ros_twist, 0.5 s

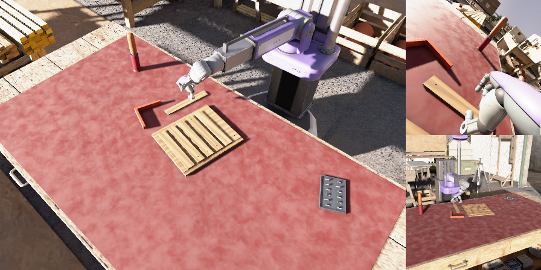R 663 -196 56, 1 5 -100, -22 -97 -5, 24, tips 17 18 106, 17 78 105, 6 36 87, -8 31 78, -18 32 70. Base. Camera 1446 572 1092, -48 -41 -77, -64 77 0

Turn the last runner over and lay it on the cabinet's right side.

twist: {linear: {x: 0.003, y: 0.001, z: -0.046}, angular: {x: -0.03, y: 0.00, z: -0.02}}
gripper: {position: 0.024}
thumb: {thumb_x: 0.000, thumb_y: 0.000, thumb_z: 0.000}
index: {index_x: 0.000, index_y: 0.000, index_z: 0.000}
middle: {middle_x: 0.000, middle_y: 0.000, middle_z: 0.000}
ring: {ring_x: 0.000, ring_y: 0.000, ring_z: 0.000}
little: {little_x: 0.000, little_y: 0.000, little_z: 0.000}
cmd_vel: {linear: {x: 0.000, y: 0.000}, angular: {z: 0.000}}
